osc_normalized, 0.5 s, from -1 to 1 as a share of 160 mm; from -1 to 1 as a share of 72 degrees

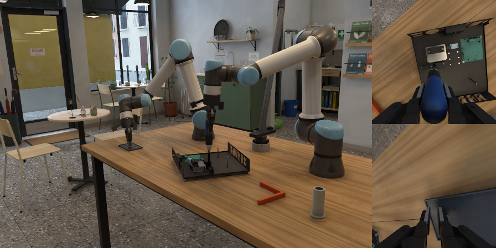R 533 -546 38, 16 39 -91, -34 -84 -42, 13. L 446 60 225, 6 -5 -100, -61 -79 0, 32. Camera 1423 1109 567, -61 -76 -22, -78 63 -3

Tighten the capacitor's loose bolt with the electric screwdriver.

[0.011, -0.027, 0.020, -0.211, 0.022, 0.209, 0.69, 0.000, 0.000, 0.000, 0.000, 0.000, 0.000, 1.00]
